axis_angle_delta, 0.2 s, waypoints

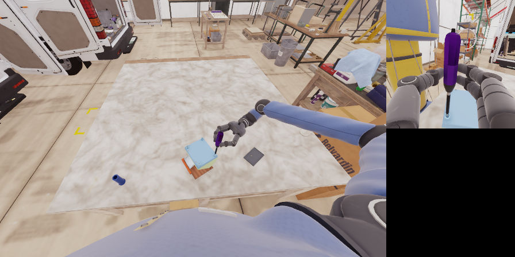R 508 -181 358, -54 84 -6, 84 54 1, 23, tips 0 -24 176, 15 22 177, -15 22 178. Base. Head -4 51. Camera 132 -14 955, 62 -4 -78, -7 -100 0

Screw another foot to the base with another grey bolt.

position: 0.0 0.2 -0.3; gripper: 0.9; thumb: 0.0 2.9 -1.3; index: 0.0 -2.3 -0.9; middle: 0.0 -2.4 -1.0
base: 0.0 0.0 0.0
